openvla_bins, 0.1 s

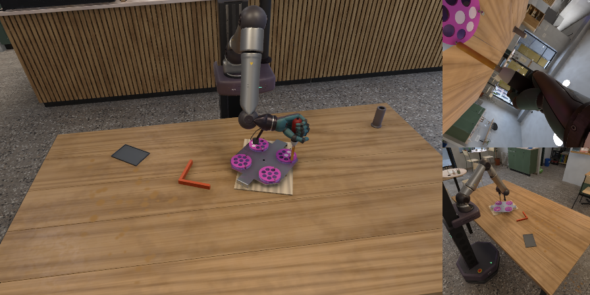R 326 -33 1129, 71 54 -44, 69 -44 57, 0, tips 36 62 104, 19 35 72, 5 33 71, -9 31 66, -22 31 62. Base. Camera 877, -4 -78 -62

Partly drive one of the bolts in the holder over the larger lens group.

128 126 126 128 128 128 0 128 128 128 128 128 128 128 128 128 128 128 128 128 128 128 128 128 128
